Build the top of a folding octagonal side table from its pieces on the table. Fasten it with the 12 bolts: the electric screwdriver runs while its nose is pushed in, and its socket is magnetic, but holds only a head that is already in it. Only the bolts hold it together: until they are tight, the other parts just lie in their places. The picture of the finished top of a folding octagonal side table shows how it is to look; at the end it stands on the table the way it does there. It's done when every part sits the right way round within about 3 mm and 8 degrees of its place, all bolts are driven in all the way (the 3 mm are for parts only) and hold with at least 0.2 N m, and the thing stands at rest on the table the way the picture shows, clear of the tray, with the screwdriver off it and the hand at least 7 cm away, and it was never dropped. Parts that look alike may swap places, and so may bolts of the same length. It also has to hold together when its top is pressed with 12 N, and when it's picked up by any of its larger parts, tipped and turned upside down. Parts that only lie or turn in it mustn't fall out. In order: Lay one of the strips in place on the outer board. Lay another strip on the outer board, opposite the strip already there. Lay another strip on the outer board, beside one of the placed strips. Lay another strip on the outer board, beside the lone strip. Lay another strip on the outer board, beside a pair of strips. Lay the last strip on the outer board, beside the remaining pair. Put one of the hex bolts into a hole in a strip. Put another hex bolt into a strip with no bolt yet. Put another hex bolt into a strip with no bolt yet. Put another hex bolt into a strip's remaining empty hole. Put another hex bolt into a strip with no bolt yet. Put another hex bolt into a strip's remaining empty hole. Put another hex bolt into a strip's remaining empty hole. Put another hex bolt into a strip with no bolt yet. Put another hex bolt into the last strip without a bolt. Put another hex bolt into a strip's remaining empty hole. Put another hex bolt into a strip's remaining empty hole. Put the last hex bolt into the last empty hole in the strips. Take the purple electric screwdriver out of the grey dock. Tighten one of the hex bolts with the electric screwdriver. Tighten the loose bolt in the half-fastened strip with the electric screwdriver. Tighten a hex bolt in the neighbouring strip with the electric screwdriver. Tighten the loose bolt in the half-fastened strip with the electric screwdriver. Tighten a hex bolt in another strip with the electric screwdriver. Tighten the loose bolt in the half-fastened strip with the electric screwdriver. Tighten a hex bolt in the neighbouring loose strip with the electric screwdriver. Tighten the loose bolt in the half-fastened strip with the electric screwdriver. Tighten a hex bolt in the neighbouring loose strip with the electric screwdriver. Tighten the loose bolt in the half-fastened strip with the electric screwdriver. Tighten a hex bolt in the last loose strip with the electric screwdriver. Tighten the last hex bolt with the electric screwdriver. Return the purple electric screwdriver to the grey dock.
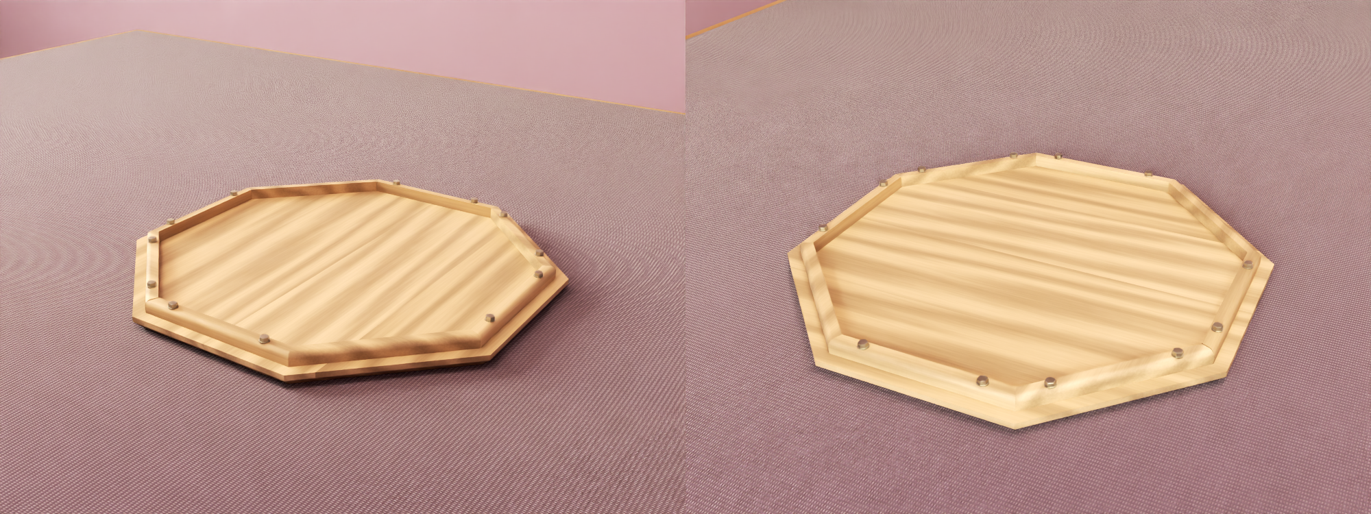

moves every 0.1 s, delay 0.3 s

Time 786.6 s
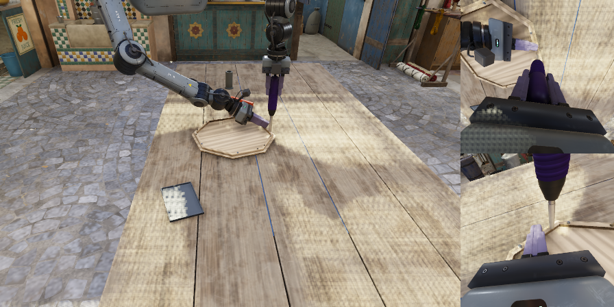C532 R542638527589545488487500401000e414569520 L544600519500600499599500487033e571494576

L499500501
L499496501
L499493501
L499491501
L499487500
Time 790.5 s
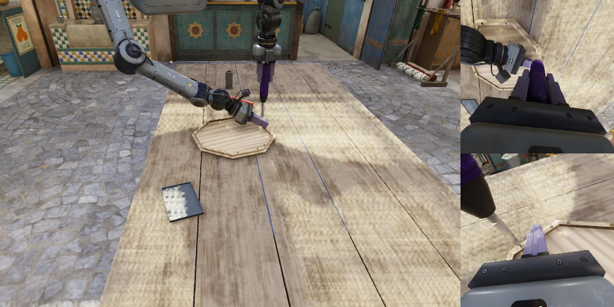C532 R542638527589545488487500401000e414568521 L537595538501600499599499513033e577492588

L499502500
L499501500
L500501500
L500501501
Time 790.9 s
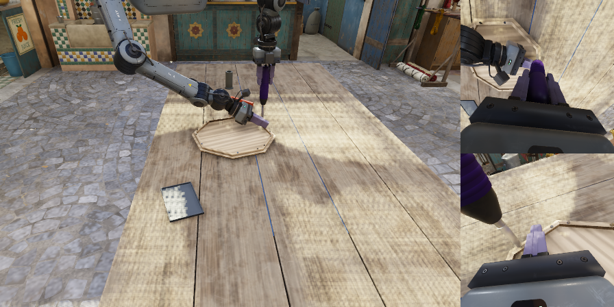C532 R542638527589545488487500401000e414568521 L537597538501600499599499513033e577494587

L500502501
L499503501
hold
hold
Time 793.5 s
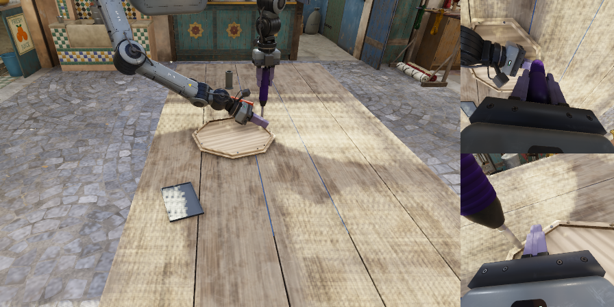C532 R542638527589545488487500401000e414569520 L537598537501600499599499513033e576494586

L500503501
hold
hold
hold
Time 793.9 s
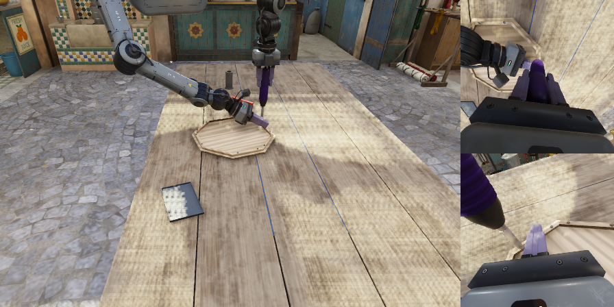C532 R542638527589545488487500401000e414569520 L537598537501600499599499513033e576494586

hold
hold
L499503500
hold
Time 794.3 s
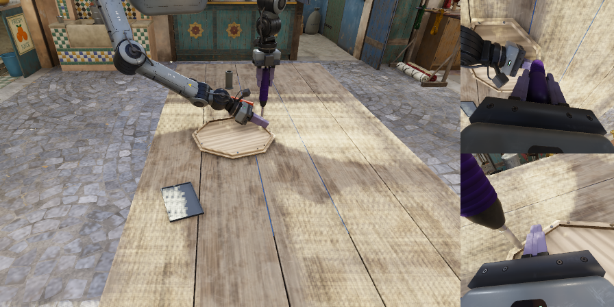C532 R542638527589545488487500401000e414569520 L537599537501600499599499513033e577494586

L499503501
hold
hold
hold
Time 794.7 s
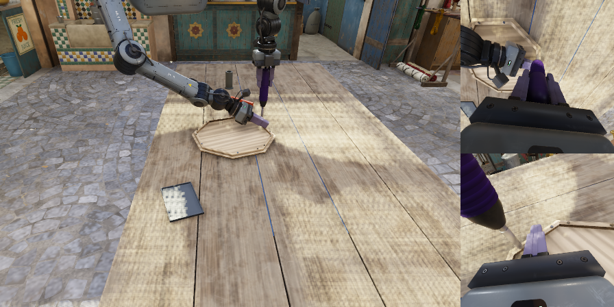C532 R542638527589545488487500401000e414569520 L537599537501600499599499513033e576494586

hold
hold
L500503500
hold
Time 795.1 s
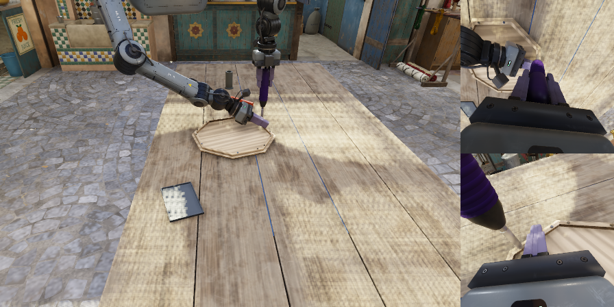C532 R542638527589545488487500401000e414569520 L537599538501600499599499513033e577494586

L499503501e501508502
L499503501
hold
hold
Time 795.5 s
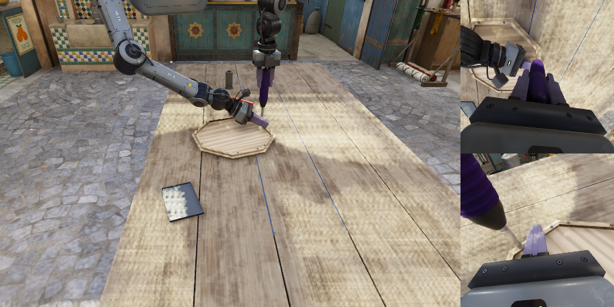C532 R542638527589545488487500401000e414569520 L537599537501600499599500513033e577494586

L499503501e501506501
hold
hold
L500503500
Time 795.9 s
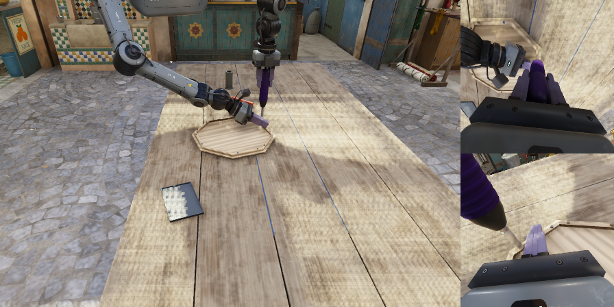C532 R542638527589545488487500401000e414569520 L537599537501600499599499513033e577496587

hold
L499503501
L499503501
hold
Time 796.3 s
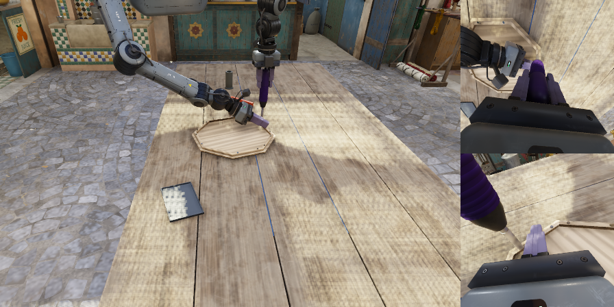C532 R542638527589545488487500401000e414569520 L537599537501600499599499513033e577497587

hold
hold
hold
hold
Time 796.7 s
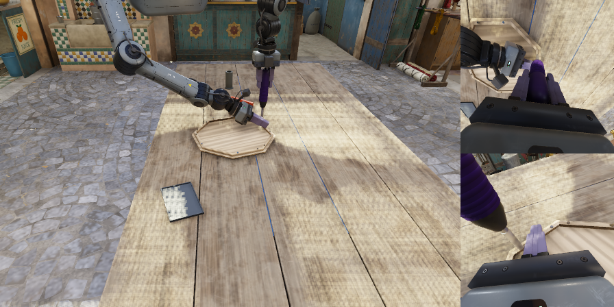C532 R542638527589545488487500401000e414569520 L537600537501600499599499513033e577497587

L499503500
hold
L499503501
hold
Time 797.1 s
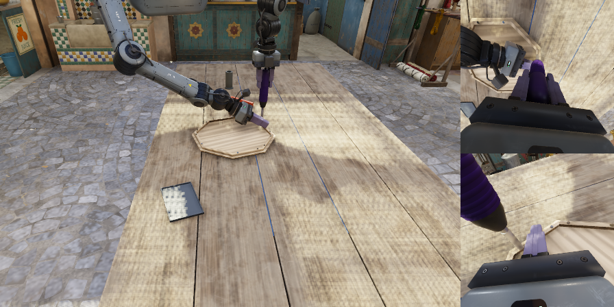C532 R542638527589545488487500401000e414569520 L537600537501600499599499513033e577497587

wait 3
L499504500
hold
hold
L500503501
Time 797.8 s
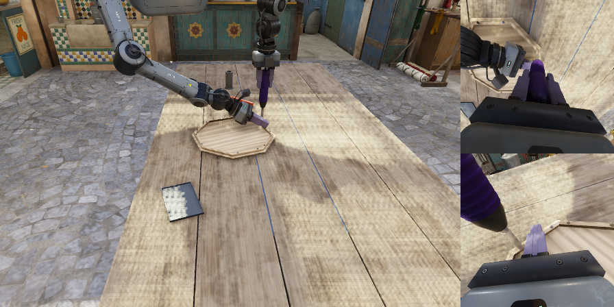C532 R542638527589545488487500401000e414569520 L537600537501600499599499513033e577497587

hold
hold
hold
hold
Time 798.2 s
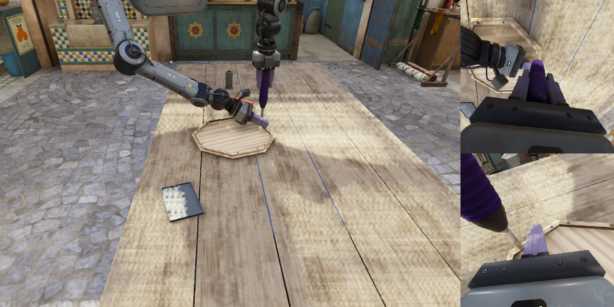C532 R542638527589545488487500401000e414569520 L537600537501600499599499513033e577498587

hold
hold
hold
hold
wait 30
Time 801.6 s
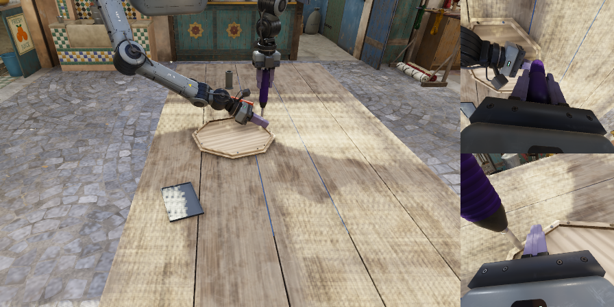C532 R542638527589545488487500401000e414569520 L537600537501600499599499513033e577498587

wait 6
L499502500
L499500500
L499497500
L500494500
L500491500
